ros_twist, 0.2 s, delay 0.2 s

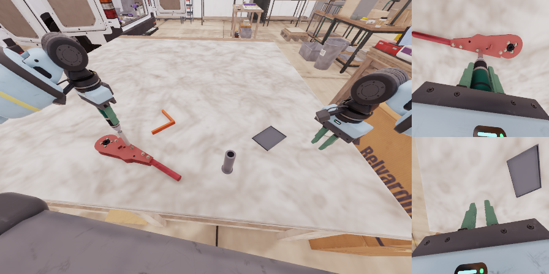R 554 -319 152, 0 1 -100, 85 53 0, 19. L 500 402 199, 0 0 -100, 36 93 0, 30. Base. Head 10 49. Camera 200 13 521, 64 11 -76, 17 -98 0

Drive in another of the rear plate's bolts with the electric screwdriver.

right_twist: {linear: {x: 0.000, y: 0.000, z: 0.000}, angular: {x: 0.00, y: 0.00, z: 0.00}}
right_gripper: {position: 0.019}
left_twist: {linear: {x: 0.001, y: -0.005, z: -0.003}, angular: {x: 0.00, y: 0.00, z: 0.00}}
left_gripper: {position: 0.000}
cmd_vel: {linear: {x: 0.000, y: 0.000}, angular: {z: 0.00}}
head: {pan: 0.00, tilt: 0.00}
